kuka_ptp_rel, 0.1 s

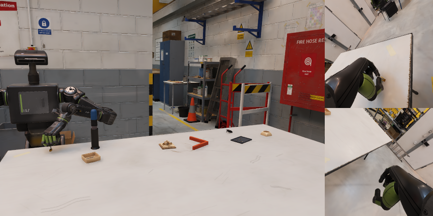R joints 77 63 -58 111 73 -79 29, 499 -271 123, 0 0 -100, 97 26 0, 10, tips 17 30 107, 18 65 108, 6 44 74, -10 40 66, -21 39 60. L joints 54 47 -51 118 66 -70 11, 451 110 21, 4 -5 -100, -65 76 -6, 0, tips 18 -39 105, 19 -55 107, 7 -44 65, -10 -42 58, -22 -41 52. Torso joints 240. Base. Camera 1763 234 468, -92 35 -19, 35 94 1

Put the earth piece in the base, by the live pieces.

R: GRIP(9.5)
